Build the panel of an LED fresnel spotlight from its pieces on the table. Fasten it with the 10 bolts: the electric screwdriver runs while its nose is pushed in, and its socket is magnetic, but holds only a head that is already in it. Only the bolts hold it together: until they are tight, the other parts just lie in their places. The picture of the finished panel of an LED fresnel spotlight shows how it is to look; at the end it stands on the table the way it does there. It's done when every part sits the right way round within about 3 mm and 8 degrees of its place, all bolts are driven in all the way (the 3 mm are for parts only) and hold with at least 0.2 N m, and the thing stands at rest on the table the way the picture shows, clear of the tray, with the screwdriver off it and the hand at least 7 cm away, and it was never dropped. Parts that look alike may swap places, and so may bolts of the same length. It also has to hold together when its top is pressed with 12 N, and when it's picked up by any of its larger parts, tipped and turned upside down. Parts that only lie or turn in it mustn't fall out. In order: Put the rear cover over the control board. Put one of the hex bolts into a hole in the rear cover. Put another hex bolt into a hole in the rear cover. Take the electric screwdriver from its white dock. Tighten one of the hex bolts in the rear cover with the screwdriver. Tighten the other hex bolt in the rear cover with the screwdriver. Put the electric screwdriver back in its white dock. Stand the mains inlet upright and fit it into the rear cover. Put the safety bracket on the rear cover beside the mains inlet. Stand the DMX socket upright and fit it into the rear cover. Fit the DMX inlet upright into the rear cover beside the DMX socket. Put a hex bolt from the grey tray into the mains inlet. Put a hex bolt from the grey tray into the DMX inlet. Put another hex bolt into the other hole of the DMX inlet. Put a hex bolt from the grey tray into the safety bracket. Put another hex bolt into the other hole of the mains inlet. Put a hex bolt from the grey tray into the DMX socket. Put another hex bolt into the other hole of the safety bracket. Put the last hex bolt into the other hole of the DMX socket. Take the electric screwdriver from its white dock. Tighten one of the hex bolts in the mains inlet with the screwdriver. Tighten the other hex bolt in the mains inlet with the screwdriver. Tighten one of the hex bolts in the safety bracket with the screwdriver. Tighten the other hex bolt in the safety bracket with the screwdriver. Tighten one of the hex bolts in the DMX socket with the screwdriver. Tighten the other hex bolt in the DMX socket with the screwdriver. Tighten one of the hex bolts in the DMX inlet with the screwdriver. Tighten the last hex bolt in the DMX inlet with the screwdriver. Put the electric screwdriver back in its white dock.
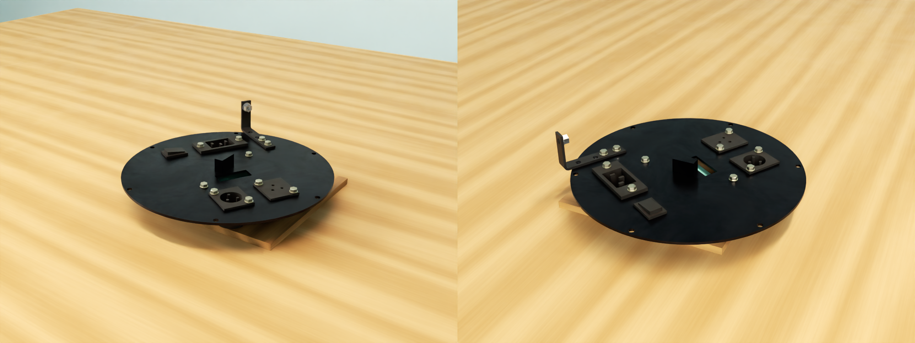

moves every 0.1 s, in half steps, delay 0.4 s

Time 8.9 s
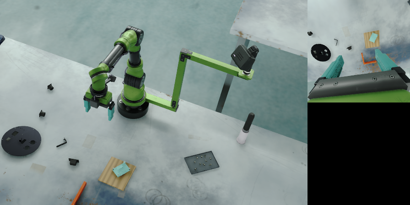C548 R475822514500600500593500463094e505774585

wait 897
R497502501500502500497
R487508501500510500500
R473516503500522500490
R455530506500536500494
R439542509497548501494
R430548510497558501500
R426550508497562501486
R422550509497562501500
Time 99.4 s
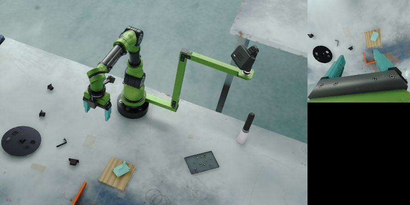C548 R472824514500600500590500456084e505774584

R423552511497562501479
R423552511497562501500
R423550511497562501492
R422550513497562501500
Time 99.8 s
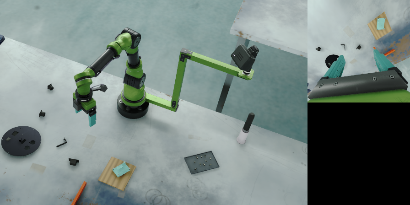C548 R460832516500600499569499428085e501775581

R422550513497562501493
R422550513496562500500
R424550514496562500493
R421550517496564500500
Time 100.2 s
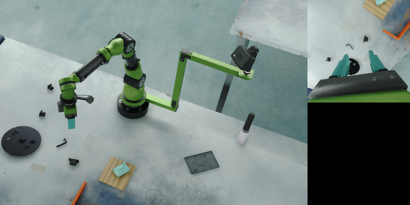C548 R441845518498600498524498403056e495777575

R421550517496562500494
R421550517496562500500
R421550515496562500494
R423550517496562500500
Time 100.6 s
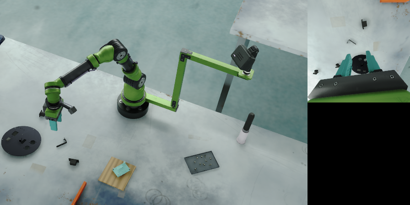C548 R424856521497600497477496403042e487782568

R423550517496562499500
R423550517494562498500
R423550517494562500500
R424550520496562500500
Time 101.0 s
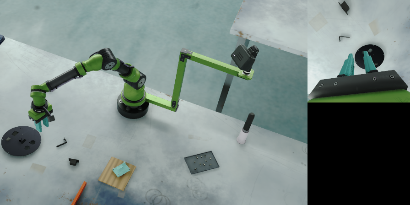C548 R407867525496600495435494424030e477790561

R429550518496556499500
R446546513496542499500
R466544506496526500500
R485538501497512501500
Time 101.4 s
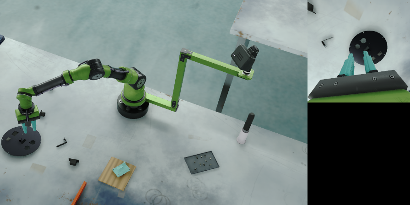C548 R390878529495600494408493462030e465802557

R496530500
R501516498
hold
hold
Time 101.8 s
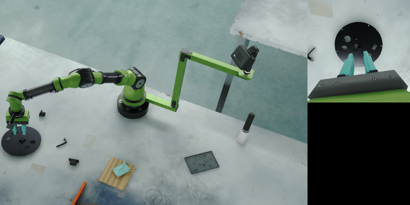C548 R379887531495600494401494492030e455814556

hold
hold
hold
hold
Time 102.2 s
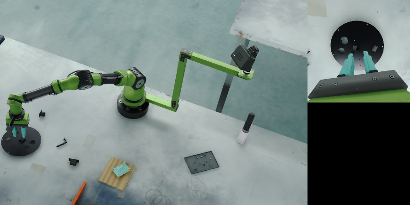C548 R378892532494600493400494495030e454816555

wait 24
R500506500
R499518497
R500530496500500500490
R498534495
R499532497500500500485
R499522497
R498512499
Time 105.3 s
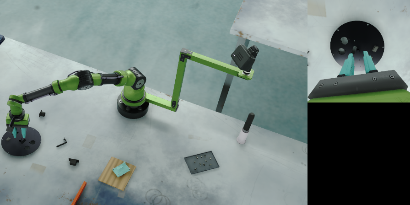C548 R378894531494600493400494495030e454816555

hold
R500500500500500500485
hold
hold
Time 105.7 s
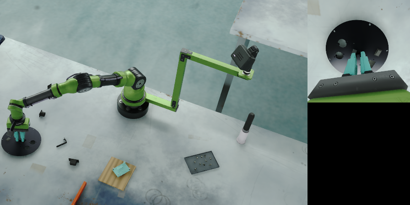C548 R378900531494600493400494495015e453820554

hold
hold
hold
hold
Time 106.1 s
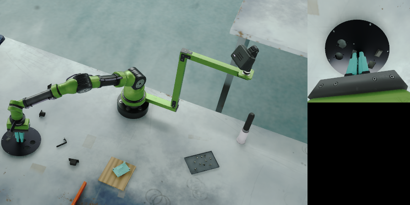C548 R378901531494600493400494495007e453820554

R500500500
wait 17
R500496500
R500482500
R501466498
R505454498
R514452492500496500500
R532462482502480501500
R555478474504460501500
R578490464506448502500
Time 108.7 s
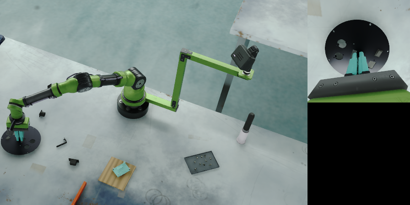C548 R378898531494600493400494495007e453818555

R591496458506442502500
R596498456504440500500
R597498458504440500500
R599500461504440501500
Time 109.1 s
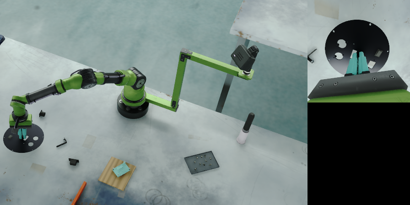C548 R385890527494600494402493479007e459811554

R600500463504440501500
R599498465506440500500
R599496465504438500500
R598496467504438500500
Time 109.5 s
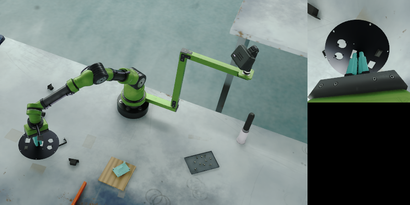C548 R402889519495600495417493444007e471800552

R601496470504440500500
R603496473504438500500
R602496475503438499500
R602496475503438499500
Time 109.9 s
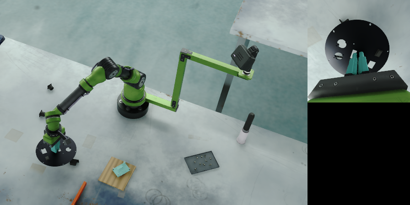C548 R426889510496600496456494410007e482792553

R603496477503438499500
R602496479503436499500
R602496481503436499500
R603498484503438499500
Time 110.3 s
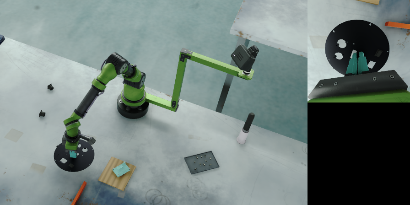C548 R448888504497600497501497400007e491787556

R602500486503438499500
R601500487503436499500
R597498488503438499500
R583500491503446499500
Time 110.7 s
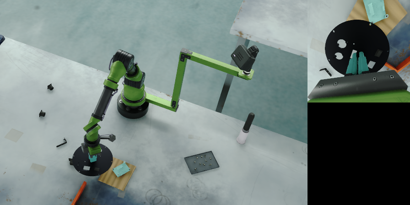C548 R470888500499600498547499412007e497784558

R564506495501456498500
R540520496500474500500
R518532498500490500500
R506534500
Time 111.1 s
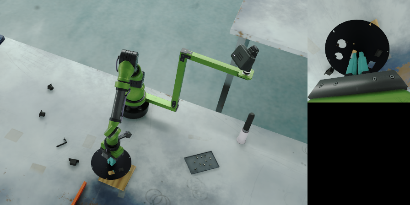C548 R492888497500600500582500443007e503783558

R502528501
R500516500
hold
hold
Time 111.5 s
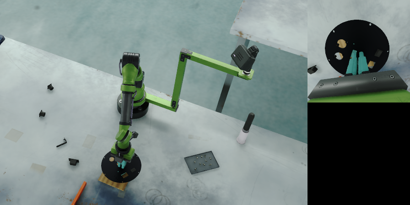C548 R501891496500600500593500462007e504785556

hold
hold
hold
hold
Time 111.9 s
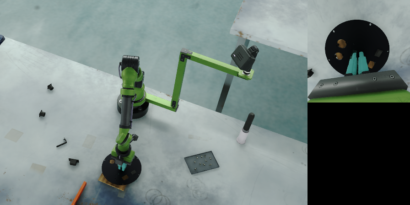C548 R502896496500600500593500462007e504786554

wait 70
R498502499
hold
R500502500500502500500
R500502500
hold
hold
hold
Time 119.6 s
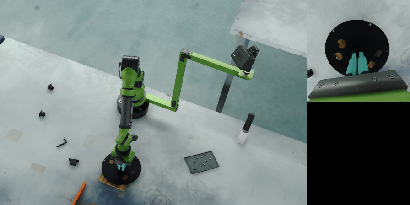C548 R501896496500600500593500462007e504786553

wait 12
R500500500
R500502500
hold
R500502500
hold
hold
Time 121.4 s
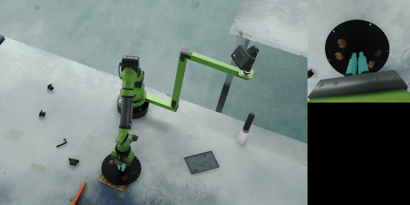C548 R501896496500600500592500461007e504786553

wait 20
R500500500500500500514
R500500500500500500511
hold
hold
hold
hold
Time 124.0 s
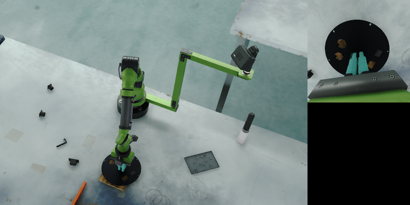C548 R501897496500600500592500461007e504787553

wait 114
R500498500
R500484500
R504470500
R522468500500504500500
R543474499500508500500
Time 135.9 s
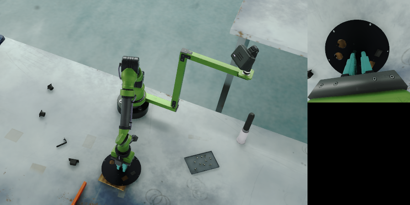C548 R501897496500600500592500461018e504787553

R568488501500512500500
R590500500499516502500
R599506504499518502500
R600504506500518500500
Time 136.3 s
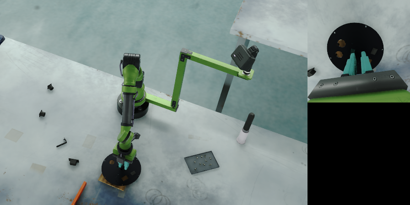C548 R505891496500600500591500459018e505785556

R600504506500518500500
R600504506498518499500
R600504508498518499500
R599504510500518500500
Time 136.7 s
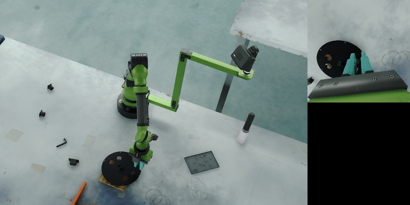C548 R521891496499600500587501450018e513784556

R600504513500518500500
R602504513498518499500
R601504515498518499500
R601506517500518500500
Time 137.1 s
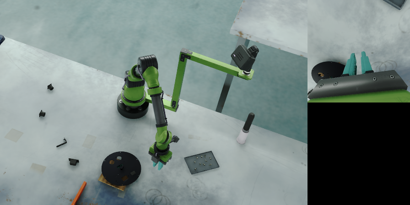C548 R543892498499600499579501439018e522786555

R600506519500518500500e543522493
R601504522498518499500e533526487
R600504523498518499500e527528480
R598504523500518500500e528534478
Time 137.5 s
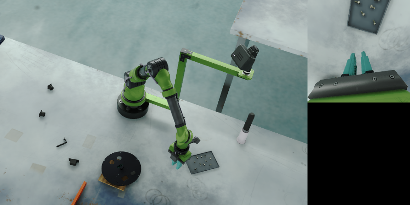C548 R567893501498600499569501428018e533789555

R598506525500518500500e532538478
R593506525498516499500e534542479
R581508523498514499500e531540482
R562512517498512499500e524538483
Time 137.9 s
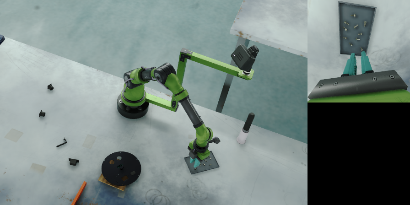C548 R586894506498600499560501420018e541795552

R534522511e512530481
R511524504
R502516501e496512488
hold
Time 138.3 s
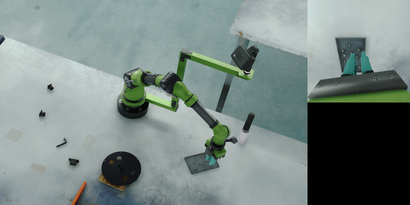C548 R607895511497600499549500413018e548803548

hold
R500500500500500500500
hold
hold
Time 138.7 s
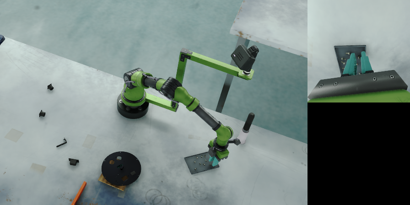C548 R610899512497600498547500412018e549808545

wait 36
R498502499500502500492
R498506499500504500500
R500510500500504500500
R501510503500506500500
R499510502500506500500
R500512500
R500512500
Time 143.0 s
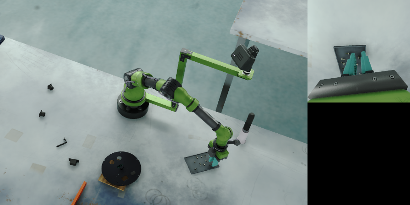C548 R610900512497600498546500411018e549809544

R500510500
R500508500
R500506500
hold
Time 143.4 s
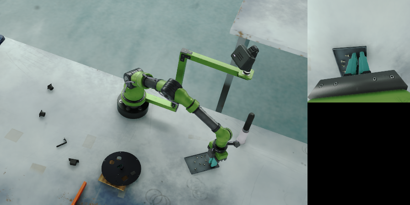C548 R610903512497600499543500410010e550810544

hold
hold
Re518494520
hold
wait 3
